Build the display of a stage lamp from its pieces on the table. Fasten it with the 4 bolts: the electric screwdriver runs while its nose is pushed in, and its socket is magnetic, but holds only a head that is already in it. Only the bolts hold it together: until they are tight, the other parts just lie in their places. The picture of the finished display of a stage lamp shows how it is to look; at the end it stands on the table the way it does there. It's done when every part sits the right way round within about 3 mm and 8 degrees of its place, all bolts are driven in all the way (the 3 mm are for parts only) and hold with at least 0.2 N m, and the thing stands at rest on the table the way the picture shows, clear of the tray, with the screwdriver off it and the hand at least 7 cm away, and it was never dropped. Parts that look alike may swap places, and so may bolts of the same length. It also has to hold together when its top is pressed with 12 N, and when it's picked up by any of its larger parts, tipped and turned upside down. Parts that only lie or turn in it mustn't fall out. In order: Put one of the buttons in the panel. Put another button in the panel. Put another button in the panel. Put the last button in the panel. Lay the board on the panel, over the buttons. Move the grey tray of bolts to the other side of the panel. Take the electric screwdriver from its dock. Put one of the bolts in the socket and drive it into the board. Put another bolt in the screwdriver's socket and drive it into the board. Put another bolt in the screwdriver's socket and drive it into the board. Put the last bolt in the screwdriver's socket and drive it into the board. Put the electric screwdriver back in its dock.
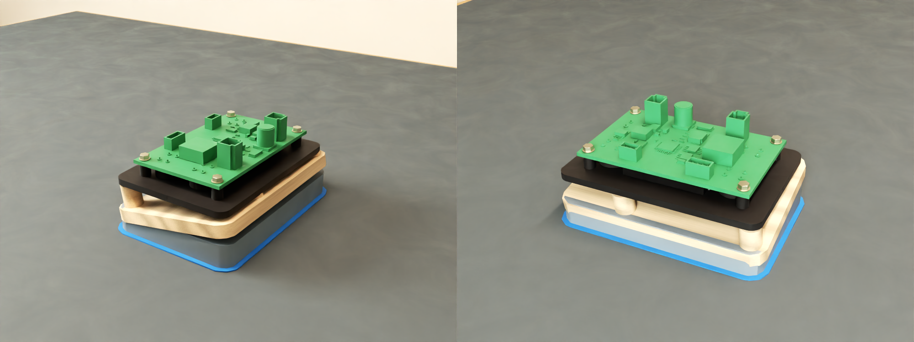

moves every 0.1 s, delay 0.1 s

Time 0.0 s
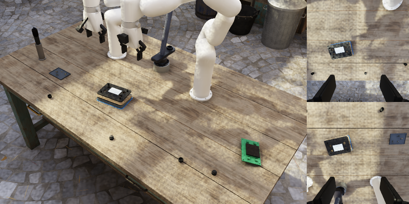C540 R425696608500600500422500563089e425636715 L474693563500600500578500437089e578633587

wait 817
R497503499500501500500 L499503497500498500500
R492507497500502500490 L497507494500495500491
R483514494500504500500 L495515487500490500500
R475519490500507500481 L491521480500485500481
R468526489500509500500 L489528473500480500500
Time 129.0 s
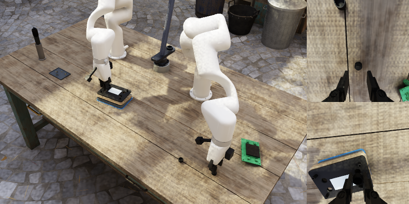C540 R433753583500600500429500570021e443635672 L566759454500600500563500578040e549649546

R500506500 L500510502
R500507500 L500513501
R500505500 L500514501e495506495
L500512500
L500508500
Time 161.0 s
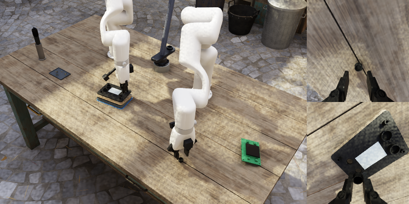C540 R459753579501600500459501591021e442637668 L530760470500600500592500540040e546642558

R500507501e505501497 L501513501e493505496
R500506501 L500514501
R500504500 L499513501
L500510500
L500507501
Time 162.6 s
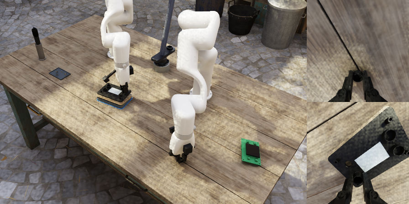C540 R459756580501600500459501591021e443637667 L531767470500600500592500540022e542645555

hold
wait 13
R500501500
R500502500
R500502500
R500502500
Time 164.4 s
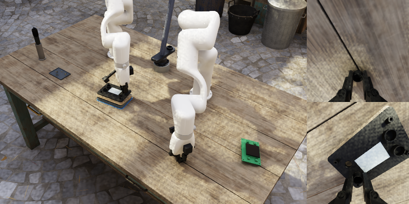C540 R459756580501600500459500591021e443637666 L531767471500600500592500540021e542645555

R500502500
R500503500
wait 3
R500500500
R500501500
R500502500
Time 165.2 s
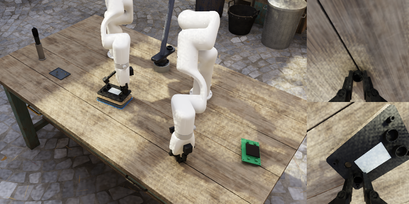C540 R459757580501600500459500591021e443638666 L531767471500600500592500540021e542645555

R500503500
R500503500
hold
hold
hold
R500502501
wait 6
Re487501496
hold
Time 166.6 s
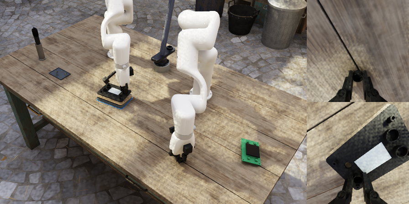C540 R459757580500600500459501591021e443638666 L531767471500600500592500540021e542645555

hold
hold
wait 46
R500502501500500501515
R500502501500500501509
R500502501501500500500
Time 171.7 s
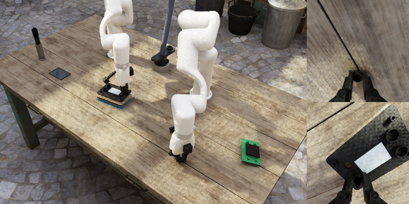C540 R459757580500600499459500591021e440638665 L531767471500600500592500540021e542645555

hold
hold
hold
R500498500 L500498500
R500495500 L500495500
R500488500 L499489502
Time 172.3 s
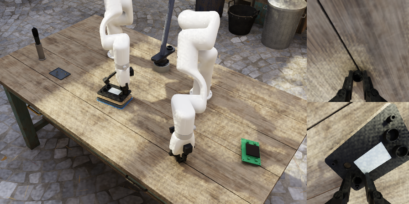C540 R459758580500600500459500591030e440638665 L531767471500600500592500540021e542645555

R499482500 L496484506500501500500
R496477498498502498500 L490482513500503500500
R491476497496505495500 L483483521500504500500
R482476495493508490500 L476486531500506499500
R475478492491512486500 L471490538500507499500
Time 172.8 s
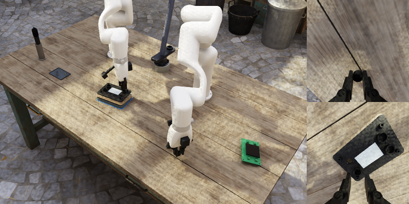C540 R458748579503600497462504592030e439635671 L527760476499600500593501537021e546640562

R467482492489515482500 L468494544500508500500
R464484491488516478500 L468494546500508500500
R460485494489517476500 L467493545500508500500
R461484498490517475500 L467494545501507500500
R463482504490516473500 L466495546501508500500
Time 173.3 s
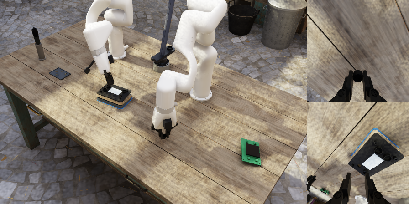C540 R441738575532591475492529595030e437633681 L510755497500600499597500524021e552635574

R465481509491515473500 L467494545501508500500
R465481515492514471500 L466495547501508500500
R468480518493512471500 L468494544500507500500
R469482522495511470500 L468494545500508500500
R473481524496509469500 L468493545500508500500
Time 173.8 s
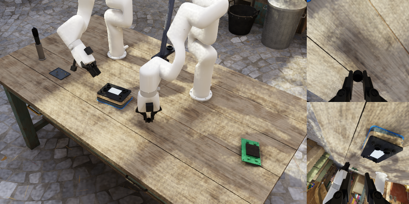C540 R423729581561562450535535587030e433632686 L492752522500600500599500510021e556633581

R476482530496508467500 L466494546501508500500
R480482534496506467500 L466494545501508500500
R484485535497503469500 L467493544500508500500
R486488532498502473500 L467493545500508500500
R489491525499500478500 L467493545500508501500
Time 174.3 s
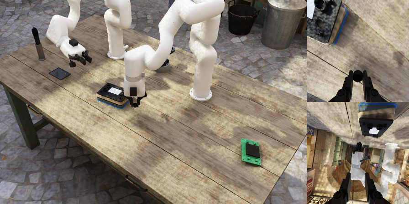C540 R411719596576520438561514578030e425634682 L475749545500600500600500496021e555633585

R493494517499499485500 L468494544501507500500
R496497511499499491500 L469496542501507500500
R500500505500499496500 L475501535500506500500
L482508525500505501500
L487511517
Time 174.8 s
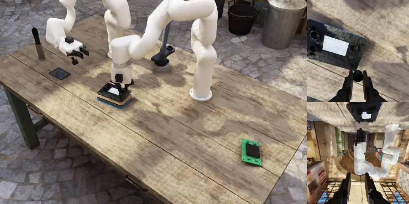C540 R407715604577501437563501577030e418636678 L459747567501600500599499483021e548634586

L494512508500501500500
L498510504
L499506501
hold
hold
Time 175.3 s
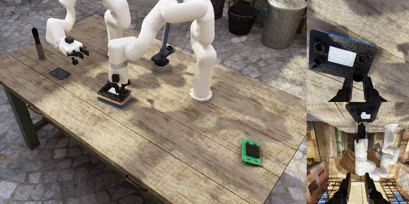C540 R407716604578501437563501578030e418636678 L455752572500600500598500480021e543635586

hold
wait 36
L500501500
L500503500
L501506500
L501507500
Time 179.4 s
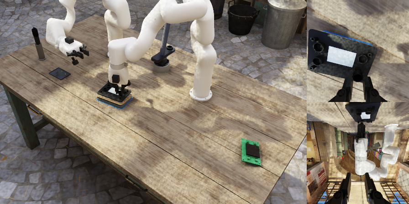C540 R407716604578501437563501578030e418636678 L455753572500600500598500480021e543635586

L501506500
L501504500
L500503500
hold
hold
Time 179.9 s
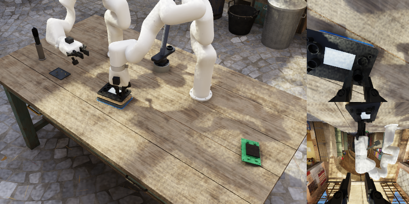C540 R407716604578501437563501578030e418636678 L455756572500600500598500480021e542636585

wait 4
L500501500
L500502500
L501503500
L500503500
L500503500
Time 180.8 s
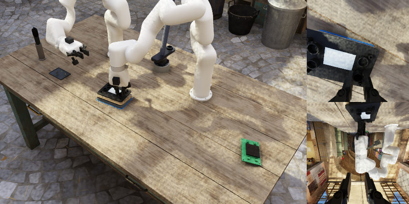C540 R407716604578501437563501578030e418636678 L455756572500600500598500480021e541636585

L500502500
L500502500
L500503500
L500503500
L500503500
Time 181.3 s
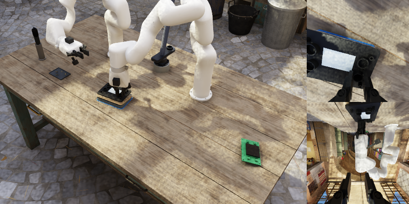C540 R407716604578501437563501578030e418636678 L455757572500600500598500480021e540636585

hold
hold
L501502500
hold
hold
hold
hold
hold
L501503500
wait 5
Le500501494
hold
hold
hold
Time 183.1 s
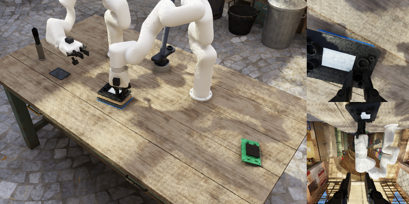C540 R407716604578501437563501578030e418636678 L455757572500600500598500480021e541636584

hold
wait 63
L501503500500500500514
L501503500500500500509
hold
hold
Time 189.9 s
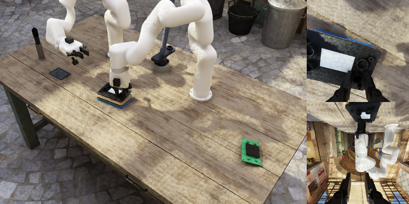C540 R407716604578501437563501578030e418636678 L455758572500600500598500480033e540637584

R501500499500500500506 L500498500
R505500496 L499495501
R511500491500499500522 L499490500
R519500484 L500484500
R526499478500500500535 L503479498500498500500
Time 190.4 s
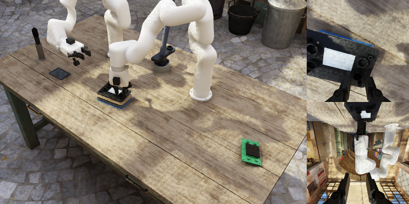C540 R410716601578501438562500578041e419636678 L455755572500600500598500480030e542636584

R533499473 L508477493500495500505
R536500471500501500528 L515481485501490500507
R540501468 L524487476501484500500
R537500469500501500515 L531495471501479500510
R534499472 L537500466501475501500
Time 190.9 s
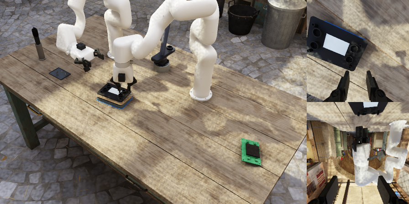C540 R428716586578500438562500578085e424635677 L463746564499600501600501498039e552633587

R526500478 L538501464501474501506
R519500484 L540502462501473501500
R511500490 L539503464501474501506
R504500495 L539503464501474501500
L540503464501474501506
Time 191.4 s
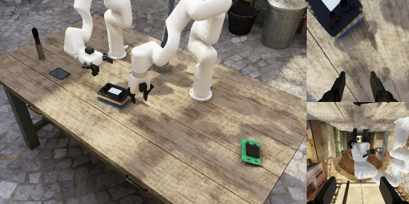C540 R439716578578500438562500578087e427635675 L484747546496600501590503544055e564632589

R500500500 L541502466501474501500
L542502470502474501505
L544502471502473501500
L546503473502473500505
L547502474502474500500
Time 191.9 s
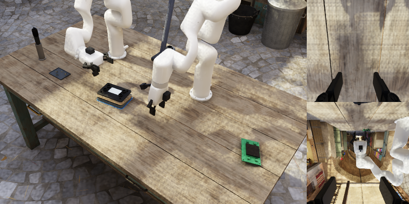C540 R439716577578500437563500578087e427635675 L506748529493600502558502582068e572632593

L547502475502474501504
L548502476502473501500
L547502476502474500504
L546501475502474500500
L546502475503474500505
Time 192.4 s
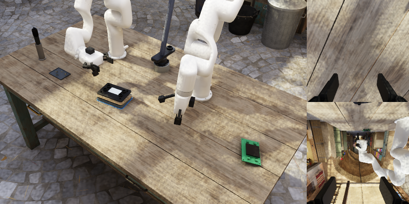C540 R439716577578500437563501578087e427635676 L532749516490599502513499599080e575633596

L547502476503474500500
L547503477503474500503
L550503477503473500500
L549502478503473500500
L549502481503474500500
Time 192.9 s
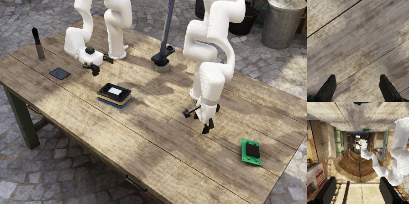C540 R439716577578500437563501578087e427635676 L557751504488599503465493593088e573632591

L551502484503474501500
L552503487503474501500
L551502488503474500500
L551502489504474500500
L554502488504473500500
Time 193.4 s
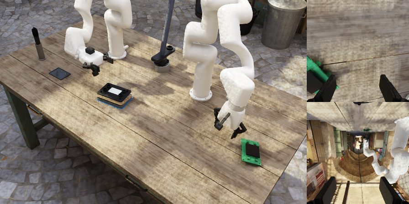C540 R439716577578500437563501578087e427635676 L584752497485599502426487566088e571632582

L551503489504475500500
L550503490504475500500
L545506491504478500500
L535510492503482501500
L523513495502488500500
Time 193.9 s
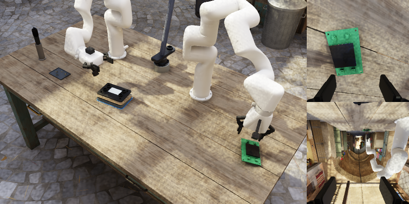C540 R439716577578500437563501578087e427635676 L609754492483598503405483527088e569636566

L515512497501493500500
L505510498
L501507499
L499504500500500499500
hold
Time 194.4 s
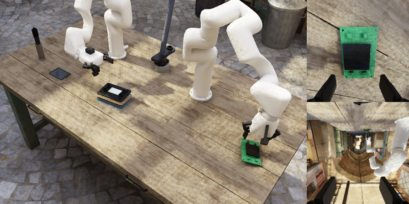C540 R439716577578500437563501578087e427635676 L615759491482598503403482518088e570640557

hold
hold
L500500500
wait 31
L499502500
L498505501
L497510502
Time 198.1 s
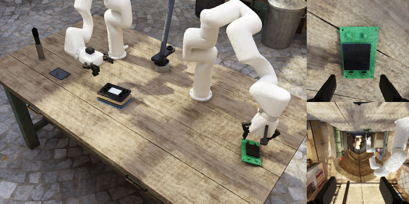C540 R439716577578500437563501578087e427635676 L615759491483598503403483518088e569640557

L497513501
L497514501
L497513501
L498511501
L498509501
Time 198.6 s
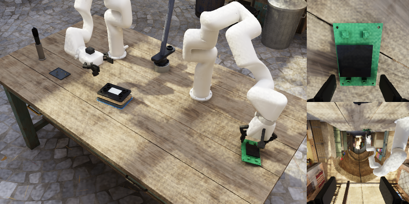C540 R439716577578500437563501578087e427635676 L613766492483598503403482518088e569641554

L499507501
L499505500
L499504500
L500503500
hold
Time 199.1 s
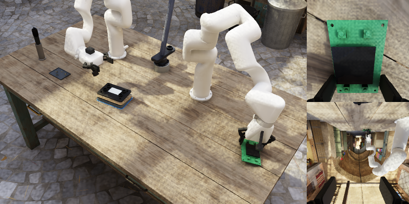C540 R439716577578500437563501578087e427635676 L612769492483598503403482518088e569642552

hold
hold
L500500500500500500490
hold
hold
hold
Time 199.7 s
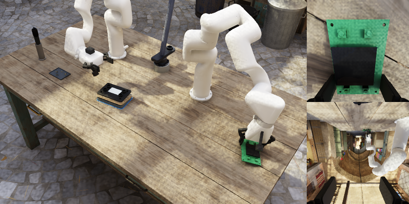C540 R439716577578500437563501578087e427635676 L612770492483598503403482518085e569643551

hold
hold
hold
L500500500500500500490
hold
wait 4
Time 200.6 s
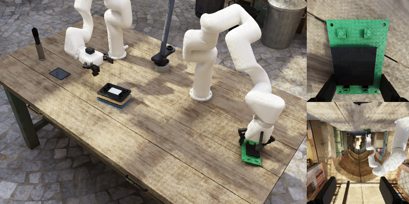C540 R439716577578500437563501578087e427635676 L612770492483598503403482518084e569643551

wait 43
L500499500
L500495500
L500489500
L500481499
L499475500
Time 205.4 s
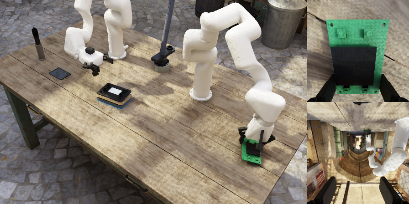C540 R439716577578500437563501578087e427635676 L612767492483598503403482518084e569642553

L494472503500503500500
L485473508500506501500
L474478513500509502500
L465483517500513503500
L456489521500516504500
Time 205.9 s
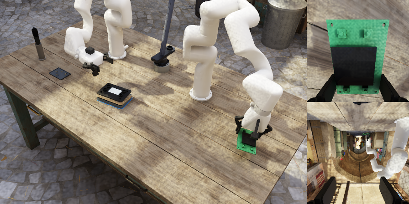C540 R439716577578500437563500578087e427635675 L604754496481598504406481527084e569636567

L452491523500517505500
L450493525500518505500
L449491525499519505500
L451490524499518506500
L451490524499518506500
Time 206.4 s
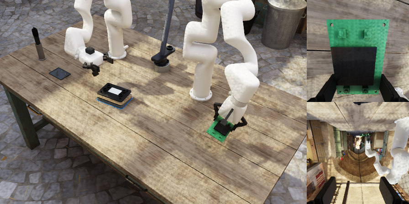C540 R439716577578500437563501578087e427635675 L579749508476597510421475556084e573632587

L450491525499518506500
L451491525498517506500
L450491524498517507500
L449491524498517507500
L448492526498518508500
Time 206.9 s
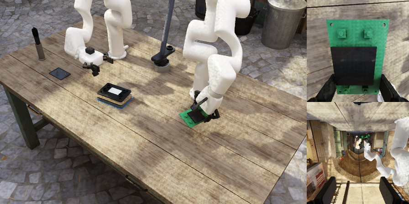C540 R439716577578500437563501578087e427635675 L552744520470594516447470579084e578634603

L450492525498517509500
L450491525500517511500
L448490524502517514500
L448490524504517518500
L448490524505516520500
